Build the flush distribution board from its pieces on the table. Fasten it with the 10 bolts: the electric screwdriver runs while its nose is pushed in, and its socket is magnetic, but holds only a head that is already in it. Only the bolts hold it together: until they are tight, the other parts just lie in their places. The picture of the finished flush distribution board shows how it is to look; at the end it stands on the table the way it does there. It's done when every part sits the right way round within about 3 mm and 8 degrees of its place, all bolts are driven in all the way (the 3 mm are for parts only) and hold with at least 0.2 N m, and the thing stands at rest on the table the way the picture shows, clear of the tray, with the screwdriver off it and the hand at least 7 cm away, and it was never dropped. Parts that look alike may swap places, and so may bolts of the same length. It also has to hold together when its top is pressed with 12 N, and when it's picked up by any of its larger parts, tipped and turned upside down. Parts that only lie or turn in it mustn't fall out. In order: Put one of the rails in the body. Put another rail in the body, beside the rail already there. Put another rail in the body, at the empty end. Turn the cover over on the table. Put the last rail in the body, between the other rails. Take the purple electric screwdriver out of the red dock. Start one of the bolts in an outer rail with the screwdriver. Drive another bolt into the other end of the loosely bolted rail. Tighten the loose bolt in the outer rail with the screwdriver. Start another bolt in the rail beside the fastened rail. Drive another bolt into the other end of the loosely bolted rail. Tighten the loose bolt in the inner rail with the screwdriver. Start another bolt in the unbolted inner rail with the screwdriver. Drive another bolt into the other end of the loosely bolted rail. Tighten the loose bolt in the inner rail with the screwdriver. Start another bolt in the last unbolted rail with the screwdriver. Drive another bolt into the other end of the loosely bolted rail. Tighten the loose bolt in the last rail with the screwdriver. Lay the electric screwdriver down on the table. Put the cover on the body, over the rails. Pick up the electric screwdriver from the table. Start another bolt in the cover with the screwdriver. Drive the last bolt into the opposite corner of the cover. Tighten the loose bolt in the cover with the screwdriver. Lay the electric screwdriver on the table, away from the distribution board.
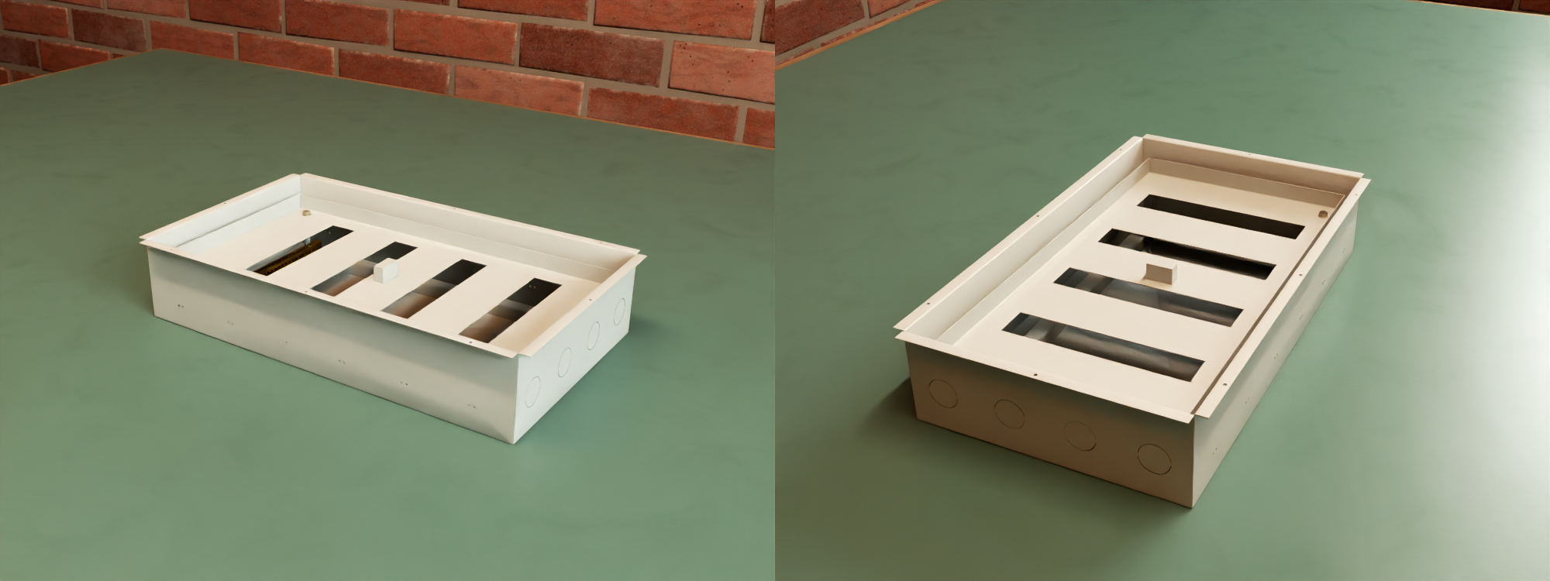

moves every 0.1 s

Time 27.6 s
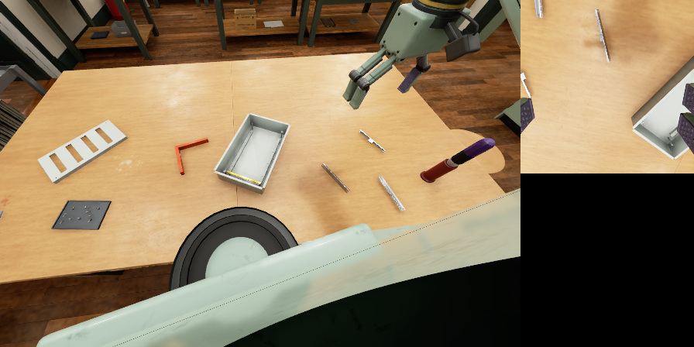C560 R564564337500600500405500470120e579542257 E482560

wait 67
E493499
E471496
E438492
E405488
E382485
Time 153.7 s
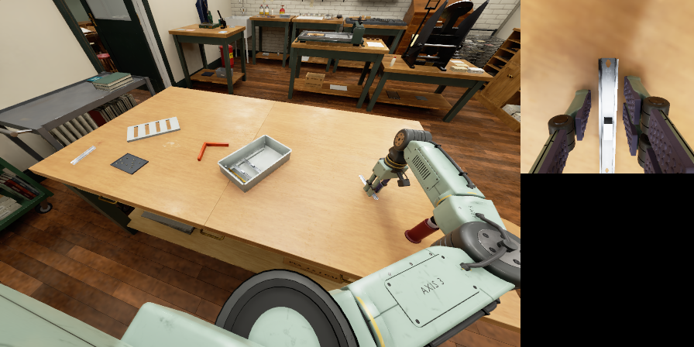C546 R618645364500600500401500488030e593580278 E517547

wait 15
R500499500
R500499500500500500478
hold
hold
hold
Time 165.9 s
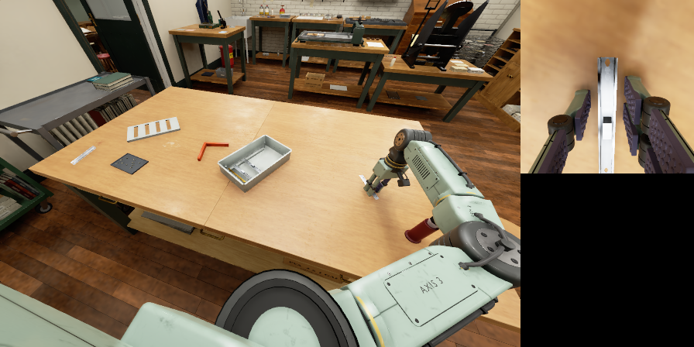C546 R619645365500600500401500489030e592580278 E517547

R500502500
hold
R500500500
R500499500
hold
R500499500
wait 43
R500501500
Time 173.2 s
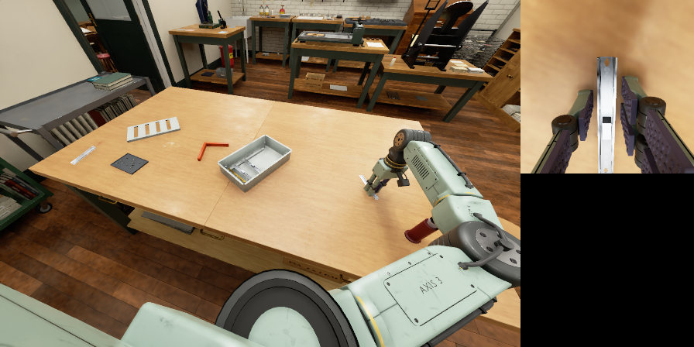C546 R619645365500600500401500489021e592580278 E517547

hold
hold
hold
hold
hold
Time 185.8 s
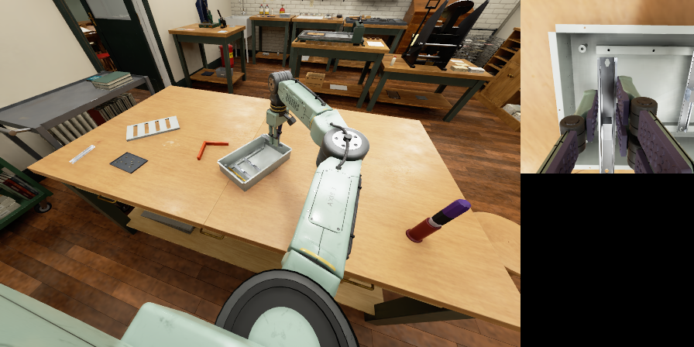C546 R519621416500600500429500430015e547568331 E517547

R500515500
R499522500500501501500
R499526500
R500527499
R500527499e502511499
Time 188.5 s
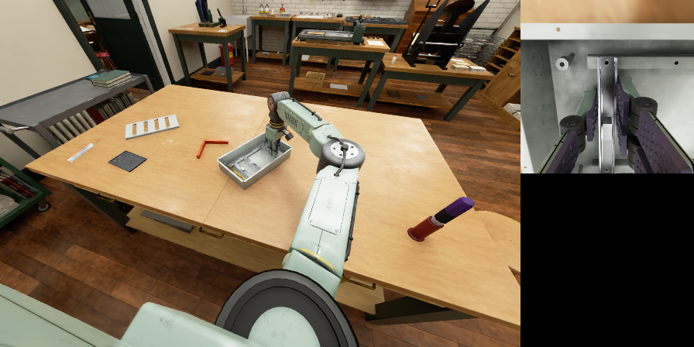C546 R518638416499600500428499430015e549575331 E517547

R500502500
hold
hold
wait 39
R500501500500500500514
R500501500500500500510
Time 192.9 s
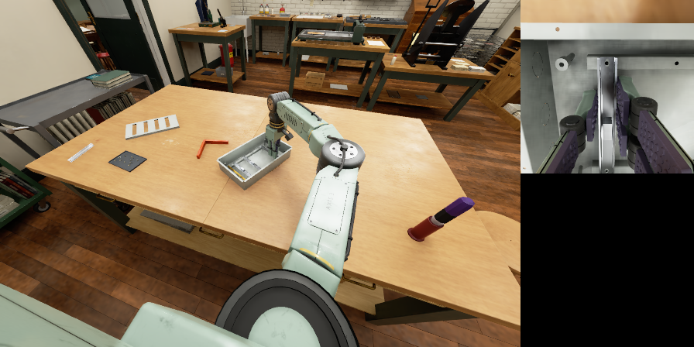C546 R518638416500600500428499430018e549576331 E517547

hold
hold
R500496500
R500490501
R499480500
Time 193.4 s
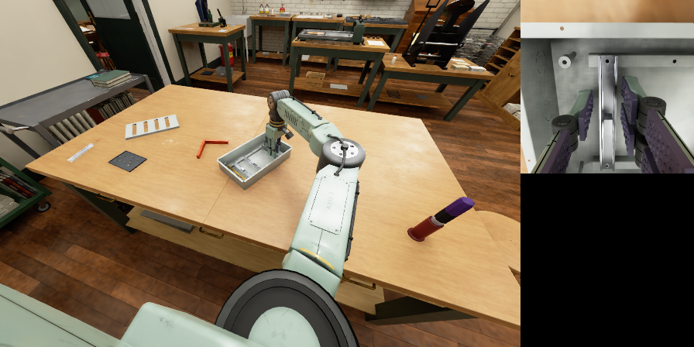C546 R518636416500600500428500430026e549575331 E517547

R499470499
R500464499
R500465500e496481500
R499471500
R500479500
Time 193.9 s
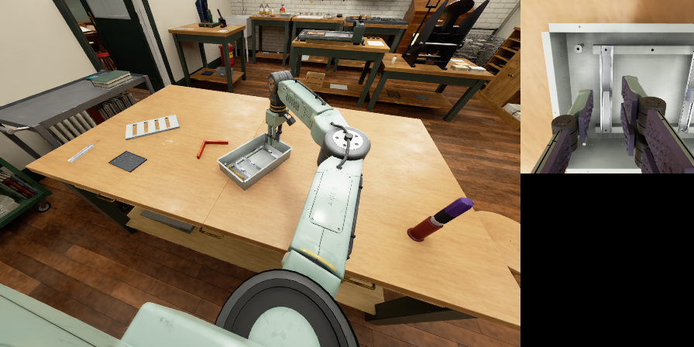C546 R518619416500600500428500430026e548567331 E517547

R501488500
hold
hold
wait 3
B500501500
B501503500
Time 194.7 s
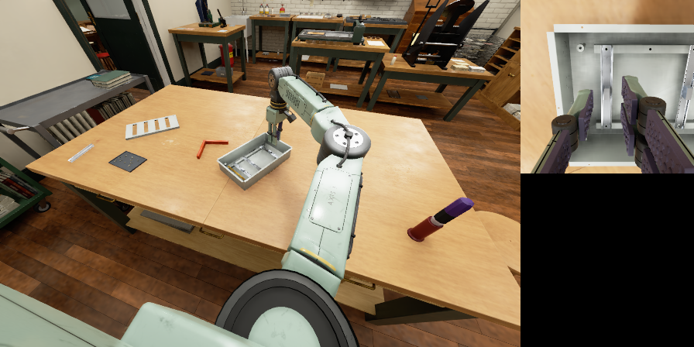C546 R518617416499600500428499430026e547566331 E517547

B501506500
B501509500
B502512500
B503515500
B503518500
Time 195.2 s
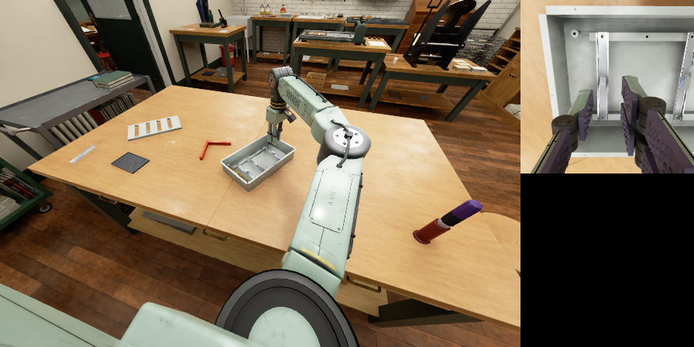C546 R518617416499600500428499430026e547566331 E517547

B503520501
B504522501
B504525500
B505528500
R499500500 B505530501
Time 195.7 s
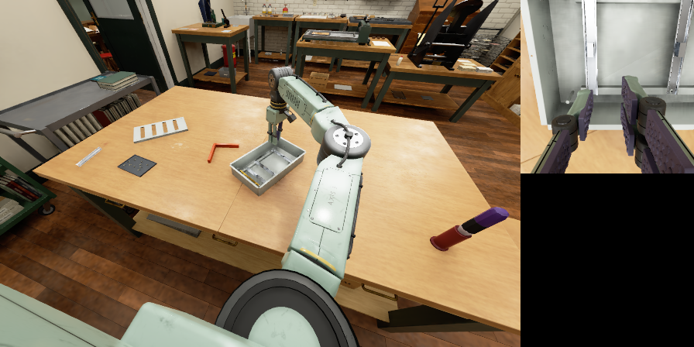C546 R518618416500600500428499430026e547566330 E517547

B505532501
B506534500
B506537500
B506538501
B507539501
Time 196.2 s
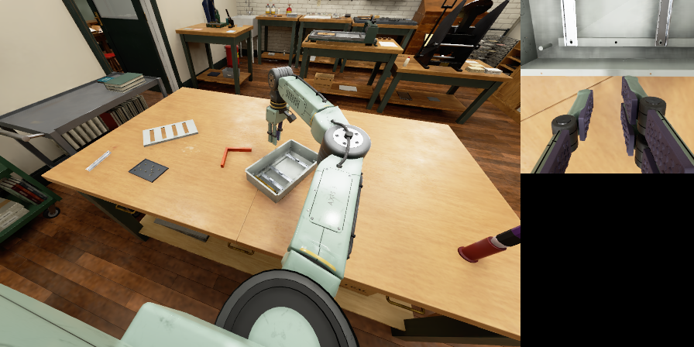C546 R518618416500600500428499430026e547566330 E517547

B507541500
B507543500
B507544501
B508545501
B508545501
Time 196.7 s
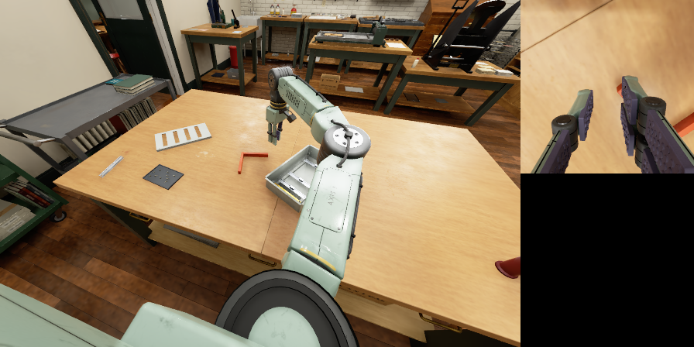C546 R518617416500600500428499430026e547566331 E517547

B508547500
B508547501
B508547501
B508547501
B508548500
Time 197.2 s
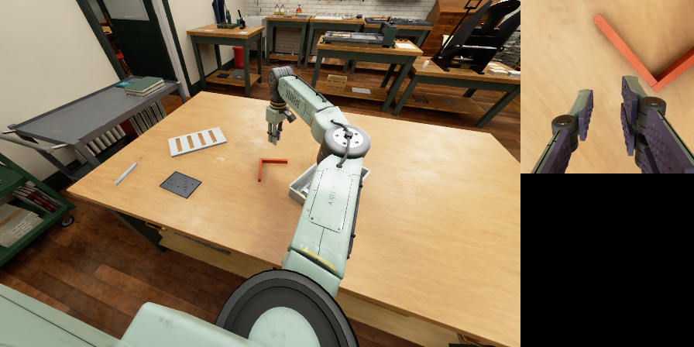C546 R518617416499600500428499430026e547566331 E517547

B508547500
B508547501
B508546501
B507545501
B507544501
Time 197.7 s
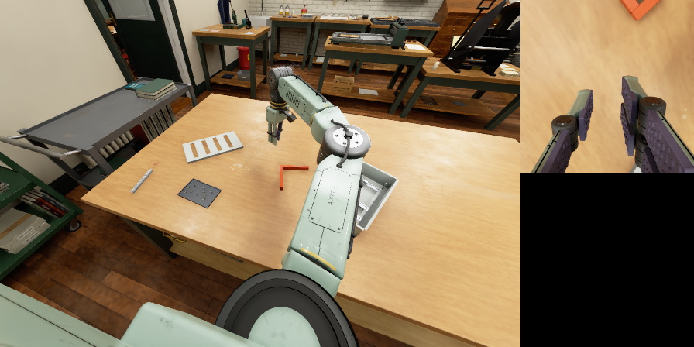C546 R518617416500600500428499430026e547566330 E517547

B507543501
B507541500
B507540500
B507538500
B506536501
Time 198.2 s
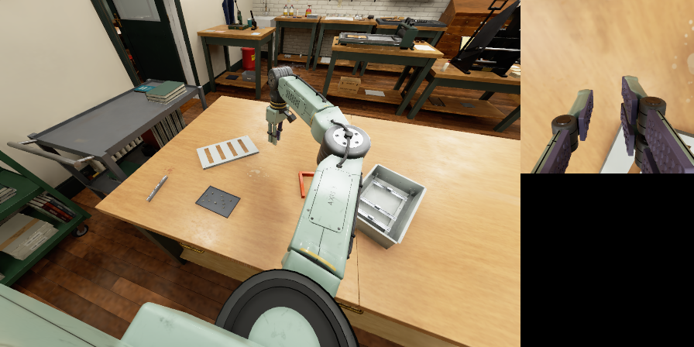C546 R518617416500600500428500430026e547566331 E517547

B506534501
B505533501
B505530500
B505529500
B505526500
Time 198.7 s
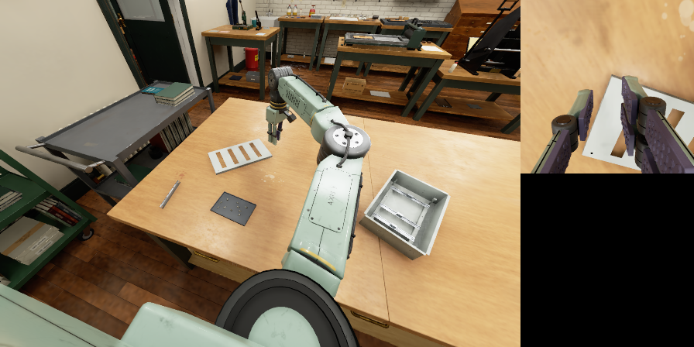C546 R518617416500600500428500430026e547566331 E517547

B504524501
B503520501
B503518500
B503516500
B502513500
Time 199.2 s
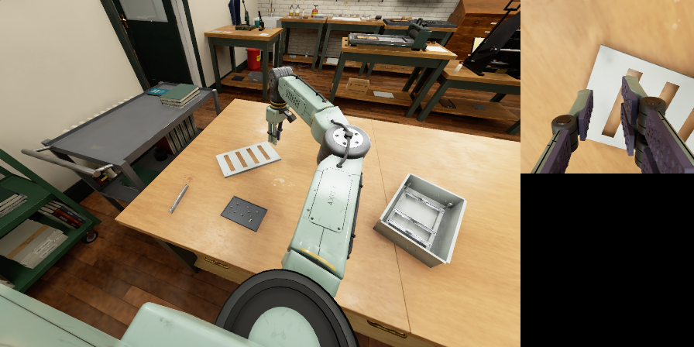C546 R518617416500600500428500430026e547566331 E517547

B501510500
B501507500
hold
hold
hold
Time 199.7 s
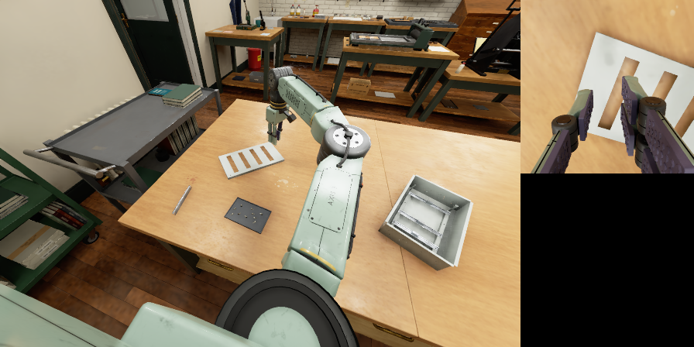C546 R518618416500600500428499430026e547566330 E517547

hold
hold
hold
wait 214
R499500499500498500504
R496501496500492500500
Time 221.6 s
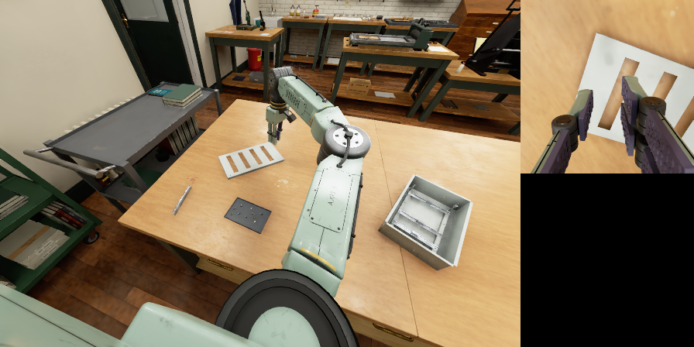C546 R518617415500600500429499430026e547566331 E517547

R493501492500485500500
R489501488500476500500
R486501485500469500500
R484501483500465500500e509499494
R484501482500464500500
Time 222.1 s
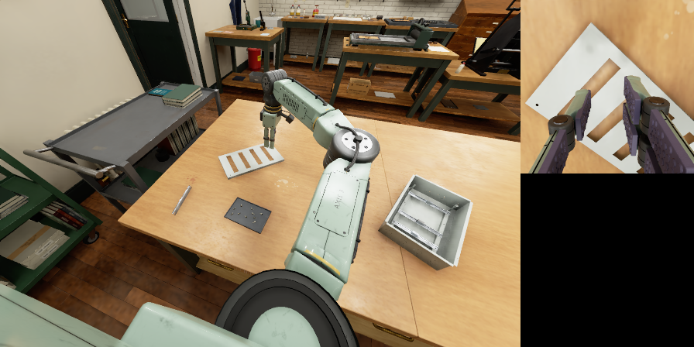C546 R512618409500600500467500405030e551566328 E517547

R484501482500464500500
R484501482500463500500e508501496
R486501483500465500500
R488500484499470500500
R491501488499477500500
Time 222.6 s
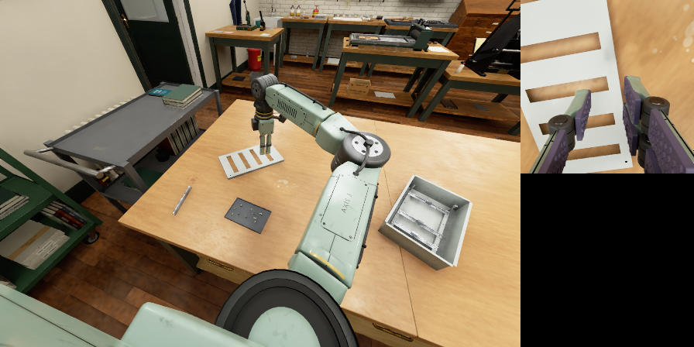C546 R504619400500600500530500405030e556568326 E517547

R493501493500485500500e501499499
R497500497500493500500
hold
hold
hold
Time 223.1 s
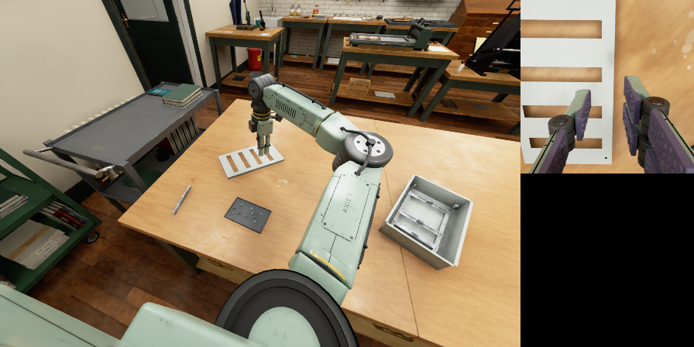C546 R503618398500600500542500409030e556567326 E517547

hold
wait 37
R499502500
R500509499
R500519499
R501529499
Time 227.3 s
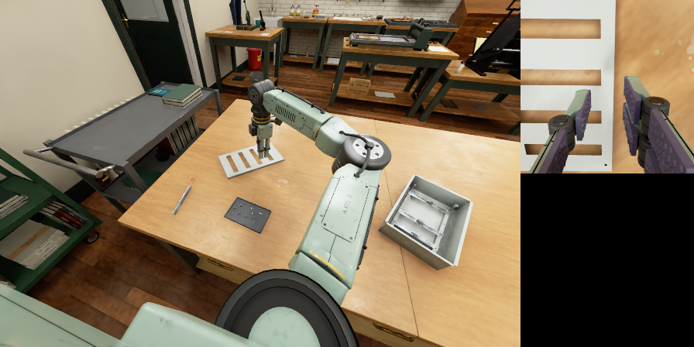C546 R503624398500600500542500409030e556569326 E517547

R500535500e503516500
R500533500
R500525499
R500514499
hold
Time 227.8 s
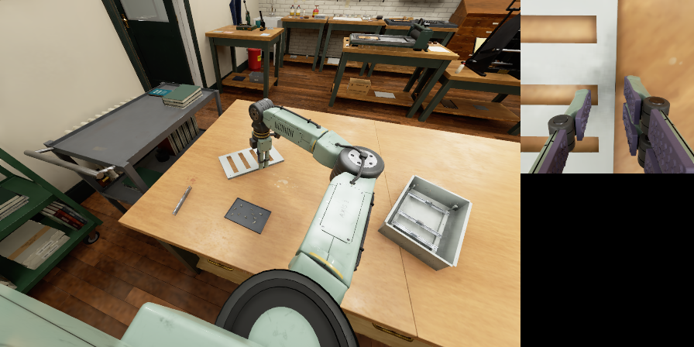C546 R503637398500600500542500409030e557577326 E517547

hold
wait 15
R500501500
R500502501
R500503500
R500504500
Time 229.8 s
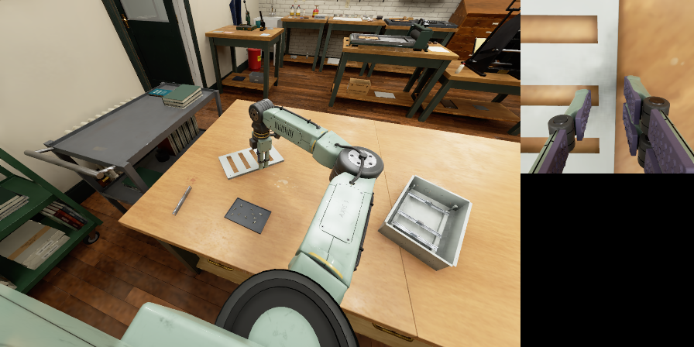C546 R503638398500600500542500409030e557577326 E517547

R500505500
R500505500
R500505500
R500505500
R500505500
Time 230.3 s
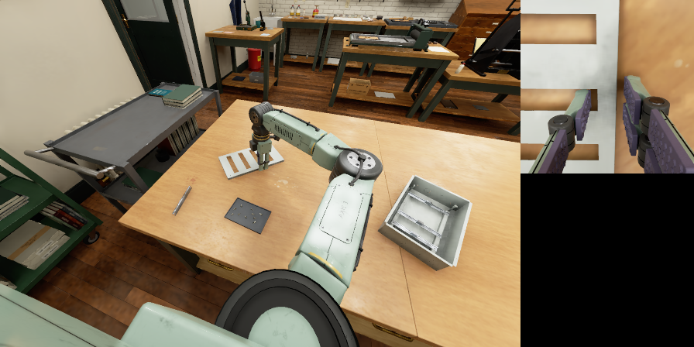C546 R503640398500600500542500409030e557579326 E517547

R500505500
R500505500
R500504500
R500500500
hold
hold
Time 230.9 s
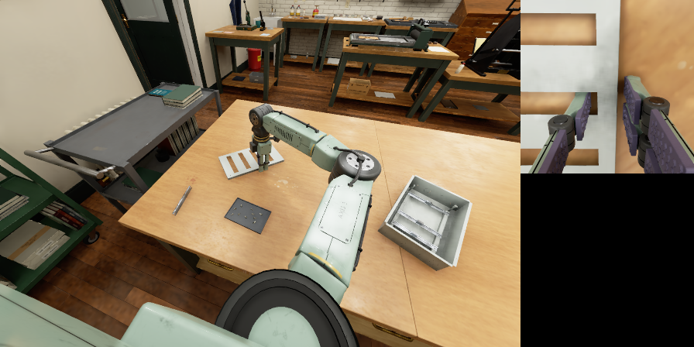C546 R503642398500600500542500409030e557580326 E517547

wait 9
R500500500500500500470
hold
hold
hold
hold
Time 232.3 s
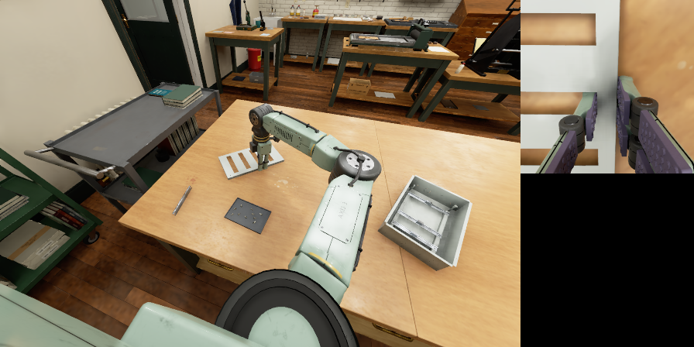C546 R503642398500600500542500409016e557580326 E517547

hold
hold
hold
hold
hold
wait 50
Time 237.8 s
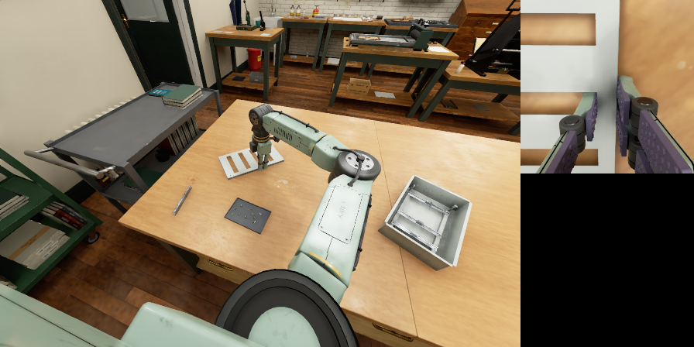C546 R503642398501600500542500409016e557580326 E517547

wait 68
R500498500499500500500
R500493500496500499500
R502487501492498497500
R509481503489495494500
R518476506487490492500
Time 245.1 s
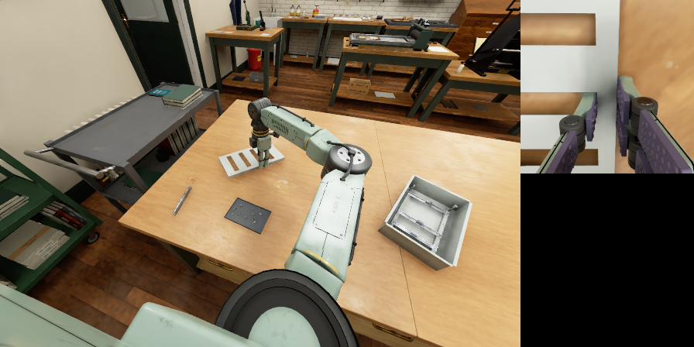C546 R504637398505599489545488411016e551577330 E517547

R527473509485485491500
R534472513484480488500e458475516
R539472518485475485500
R541470523485470483500
R537473524486467480500
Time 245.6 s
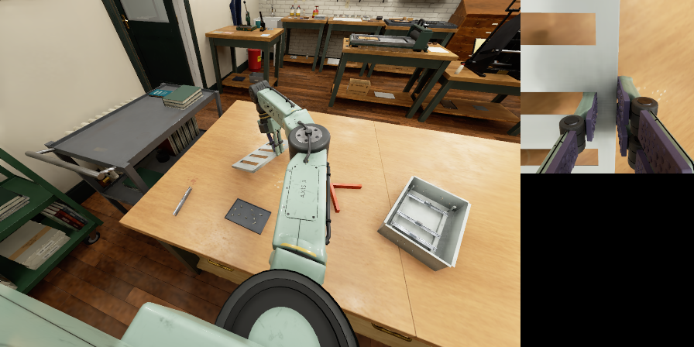C546 R522624406535588469567453443016e527569339 E517547

R533474526488465477500
R526476525491463475500e483491501
R520479523494463474500
R514483518497464475500
R508485512499465476500
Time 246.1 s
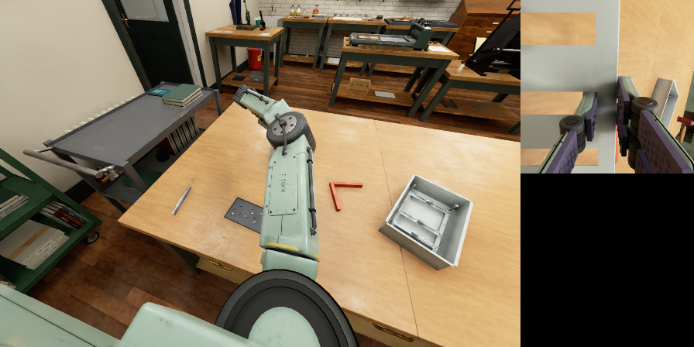C546 R535611418582557497557418496016e521561338 E517547

R503489504502467476500
R500492497504470477500
R499495491505474481500
R497497487506477483500e524487488
R495499485507483485500e522501493
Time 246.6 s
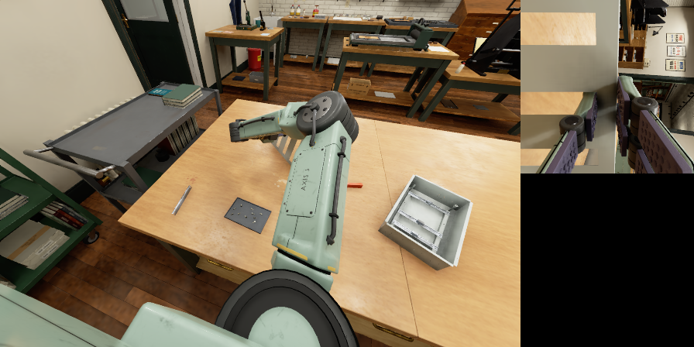C546 R535607416586520547518402509016e536549331 E517547

R493501487507489487500
R492501490507494489500
R493500493506497491514
R496500496503499496508
hold
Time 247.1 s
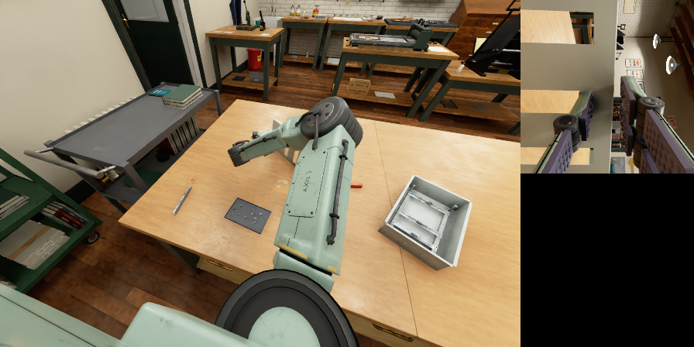C546 R532608411581500558500400500026e537551331 E517547

R500500500500501500500
R500500500498501502500
R501500501493501509500
R502499501488500516500
R502498500486500520500
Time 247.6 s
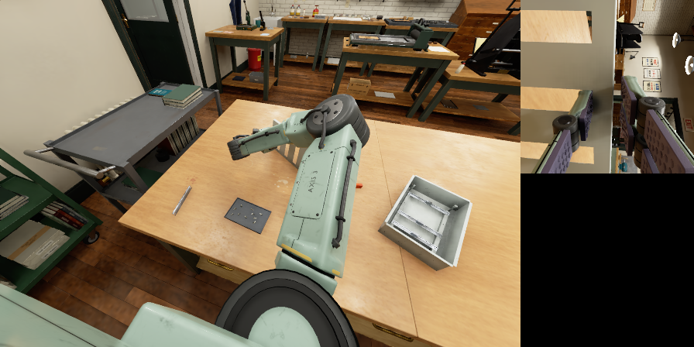C546 R532608412581515557512401509024e540549329 E517547

R501499500486500520500
R498500499489500516500
R495502497492499512500
R492504495495499508500
R490505493496500506500
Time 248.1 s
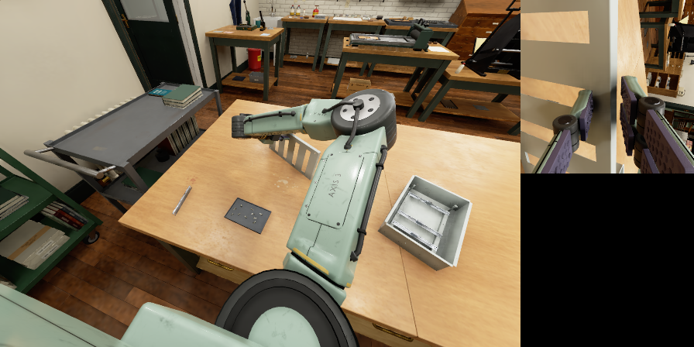C546 R530608410573546551538411526024e548545323 E517547

R486505491497500504500
R483505489497500504500
R480506486497500504500
R479508485497500504506
R479509486496500506500
